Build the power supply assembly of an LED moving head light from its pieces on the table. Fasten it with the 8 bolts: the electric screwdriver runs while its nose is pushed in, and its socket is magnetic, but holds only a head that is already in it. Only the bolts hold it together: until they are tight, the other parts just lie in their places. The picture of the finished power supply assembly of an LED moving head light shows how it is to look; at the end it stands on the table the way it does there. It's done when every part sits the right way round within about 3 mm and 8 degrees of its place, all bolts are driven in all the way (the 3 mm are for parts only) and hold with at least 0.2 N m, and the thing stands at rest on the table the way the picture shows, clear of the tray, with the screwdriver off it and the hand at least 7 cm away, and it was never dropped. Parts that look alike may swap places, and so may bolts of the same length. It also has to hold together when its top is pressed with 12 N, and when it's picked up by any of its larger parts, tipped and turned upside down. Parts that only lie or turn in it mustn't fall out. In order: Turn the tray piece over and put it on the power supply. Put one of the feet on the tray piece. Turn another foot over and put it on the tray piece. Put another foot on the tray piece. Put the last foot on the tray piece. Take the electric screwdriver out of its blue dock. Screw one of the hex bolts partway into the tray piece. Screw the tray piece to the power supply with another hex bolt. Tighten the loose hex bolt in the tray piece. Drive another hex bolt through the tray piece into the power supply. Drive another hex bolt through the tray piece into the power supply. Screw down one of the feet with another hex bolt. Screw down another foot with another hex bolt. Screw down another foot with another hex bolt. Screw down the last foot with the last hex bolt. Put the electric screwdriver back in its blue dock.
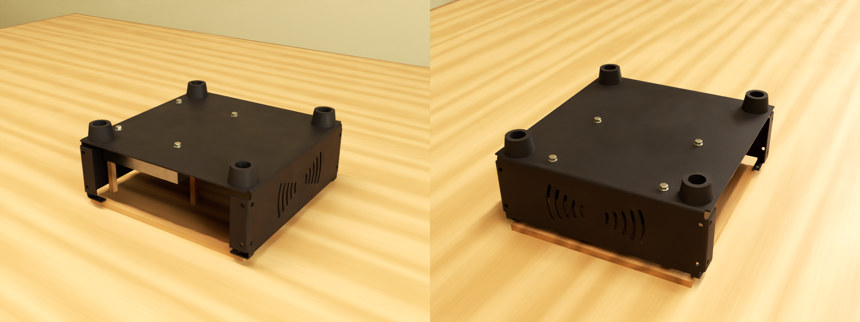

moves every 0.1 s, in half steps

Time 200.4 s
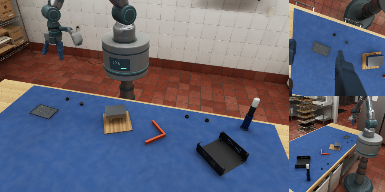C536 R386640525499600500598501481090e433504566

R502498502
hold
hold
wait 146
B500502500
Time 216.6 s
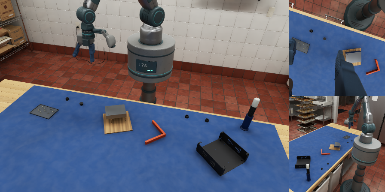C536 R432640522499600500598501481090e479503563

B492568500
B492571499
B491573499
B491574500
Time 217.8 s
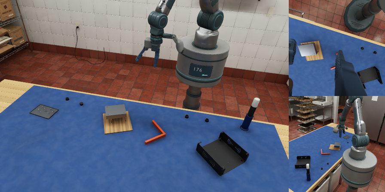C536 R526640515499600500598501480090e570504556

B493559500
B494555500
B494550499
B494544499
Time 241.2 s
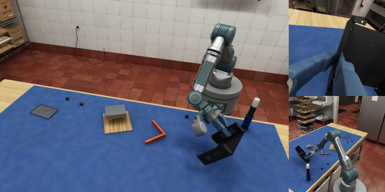C536 R621691435572547448441500419001e613593525

R485492531477488470500
R485494531477490470500
R485496531479490470500
R485500529479488470500
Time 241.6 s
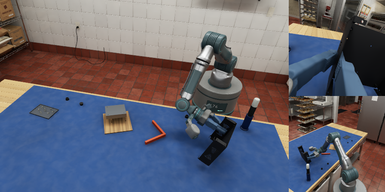C536 R617691441584521450448501414001e602603522

R485502527479488470500
R488508523482490474500
R494520518489494485500
R499522510493498493500
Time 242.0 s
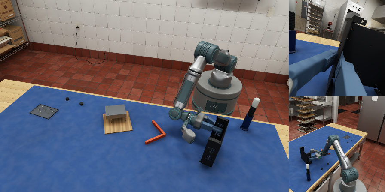C536 R615695445589502454454501411001e594616518

R502512504
hold
R502494500496500502500
hold
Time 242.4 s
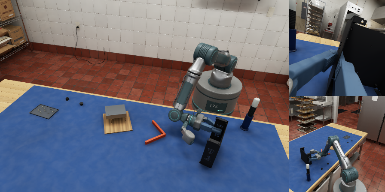C536 R615696445589501454454500411001e593618518

R504496500494500501500
hold
hold
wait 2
R502498502
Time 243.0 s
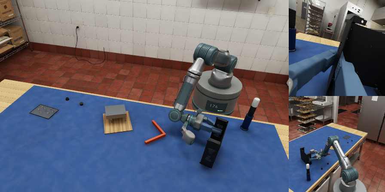C536 R615696445589501454454500411001e594618517

R500500502494500501500
R500504502
R502504502494500501500
R504506502
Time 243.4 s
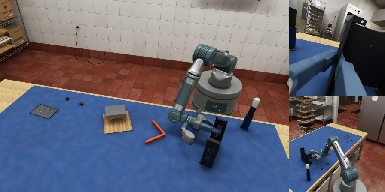C536 R615697446589500454454498411001e593620517

hold
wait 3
R504506500502500502514
R504506500502500502507
hold
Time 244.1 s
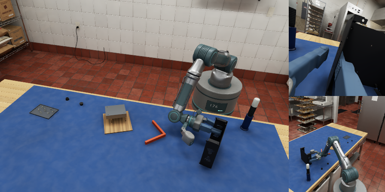C536 R615697445589500454454499411022e593620517

hold
R504500504498500500505
R502500502
R500500500500500502509
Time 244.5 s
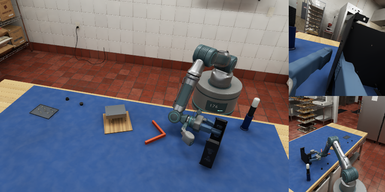C536 R615698445589500454454498411017e593620517

R492500501
R479498506
R458498518
R439496530500500500504
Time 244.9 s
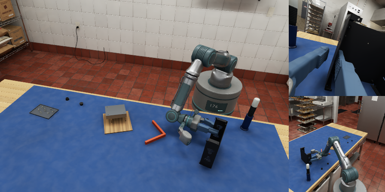C536 R610698447589501454454498411022e590621518

R426490539
R423478543
R442450532
R472416515
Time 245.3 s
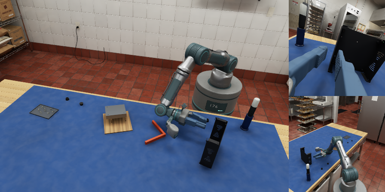C536 R594693454588500453453498412026e584621526

R494396503
R500394502
R502394502500498502500
R504394498498496504500
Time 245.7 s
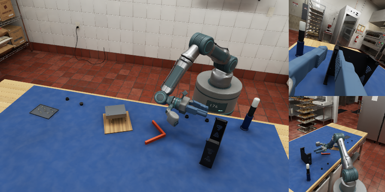C536 R593671455589502454454498411026e589607531

R509416487496486516500
R517452476495474532500
R522482466494466544500
R523498466491464545500
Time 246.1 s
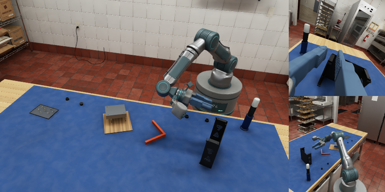C536 R595660451593516466467489406026e595603529

R521508468489464547500
R517510468489464547500
R515508467487464547500
R516510465487464545500
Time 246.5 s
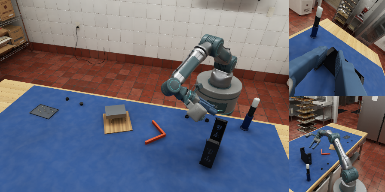C536 R598662442586550491504476403026e600608520

R516508463485464545500
R516508463483464545500
R514506465483464545500
R514504465483464545500
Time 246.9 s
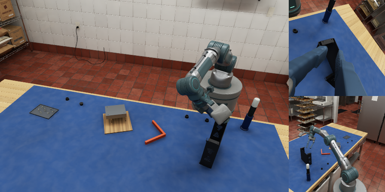C536 R601664434566575506539473412026e607613511

R514504463481464544500
R512504463481464546500
R510504463481464546500
R510502459481464544500
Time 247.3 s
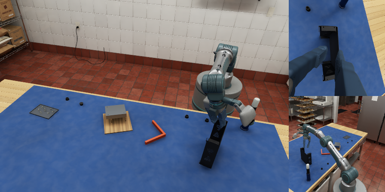C536 R602665427539592509566480428026e618612506

R510500459482466542500
R510500463482468540500
R509500471484474535500
R506500479487482525500
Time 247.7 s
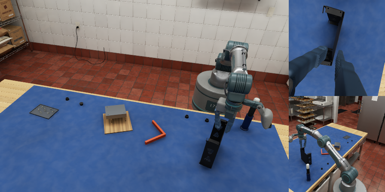C536 R604666418508600504586495449026e628607506

R503500488493490513500
hold
hold
hold
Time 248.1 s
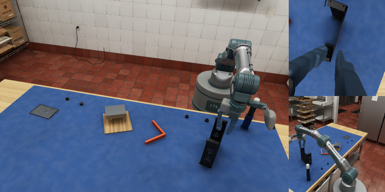C536 R604666415499600500589501454026e630605506

hold
hold
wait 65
R502514504
R501538506
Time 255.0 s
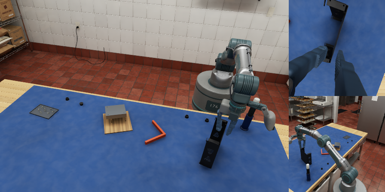C536 R604668415499600500589501454026e630605507

R501562508
R501578508500500502497
R503574510
R503558508498498500482
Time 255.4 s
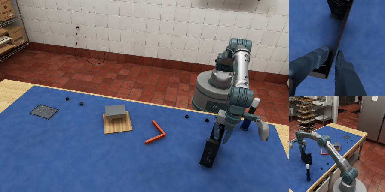C536 R605684417499600500589501455012e631604507

R499534508
R493518507500500500500
R493506505
R498502504
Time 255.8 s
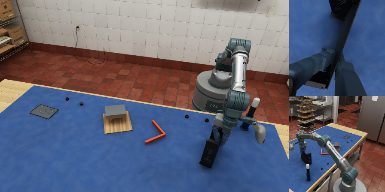C536 R603688418499600500589501455005e630605507

hold
R502496502500500500495
hold
hold
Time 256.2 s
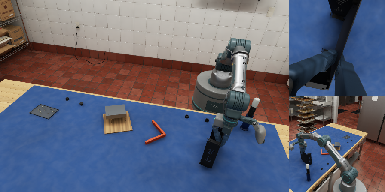C536 R604688418499600500589501454001e630605507

hold
hold
hold
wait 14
R500480502
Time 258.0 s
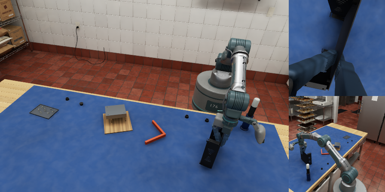C536 R604688418499600500589501455001e630605507

R500456502
R502434504
R502438504
R500460502
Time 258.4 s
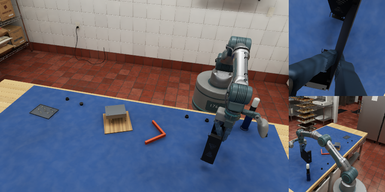C536 R603680418499600500589501455001e630602508

R500482502
hold
hold
hold
hold
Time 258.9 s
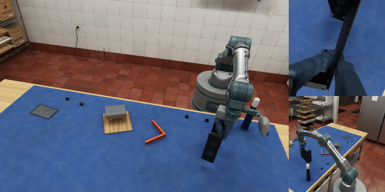C536 R603677418499600500589501455001e630602509

R502486504
R502466502
R500448502
R500446502
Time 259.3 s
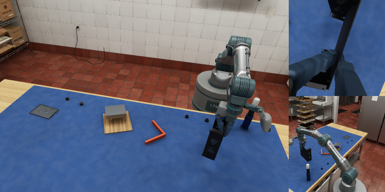C536 R603670418499600500589501455001e630602509

R502458502
R502476502
hold
hold
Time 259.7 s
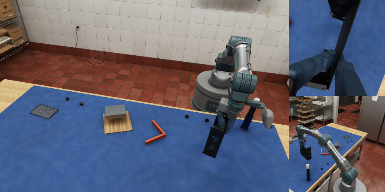C536 R603667417499600500589501455001e630602509

hold
hold
B500499500
B500496500
B501491500
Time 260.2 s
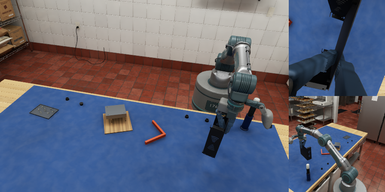C536 R603667417499600500589501455001e630602509

B502486500
B502481500
B502475500
B503470500
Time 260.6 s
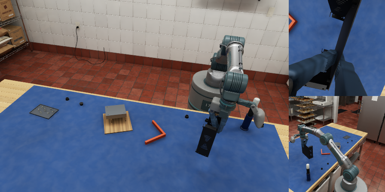C536 R593667418499600500589501455001e622602510

B503466500
B504462500
B504457500
B505452500
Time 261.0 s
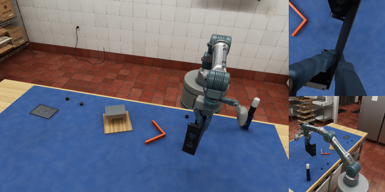C536 R576667420499600500589501455001e606602511

B505448500
B505445500
B505442500
B506439500
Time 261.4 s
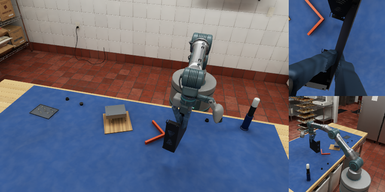C536 R552667423499600500589501455001e583602514

B507435500
B507432500
B506430500
B506429500
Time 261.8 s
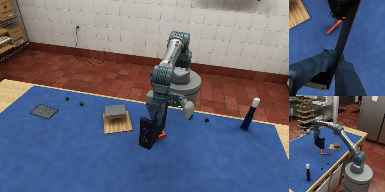C536 R523667426499600500589501455001e554602517

R502492504 B507427500
B507426500
B507425500
B507424500
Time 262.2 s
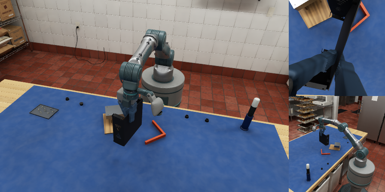C536 R496667429499600500589501455001e523602521

B508424500
B508424500
B507425499
B507426500
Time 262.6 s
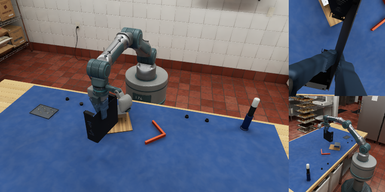C536 R459667433499600500589501455001e490602524

B507427500
B507428500
B507430500
B506432500
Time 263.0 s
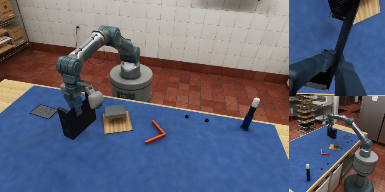C536 R428667437499600500589501455001e459602528

B506435500
B506438500
B506441500
B505444500
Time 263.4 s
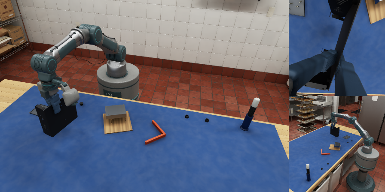C536 R402667440499600500589501455001e432602531

B505448500
B505452500
B504457500
B504461500
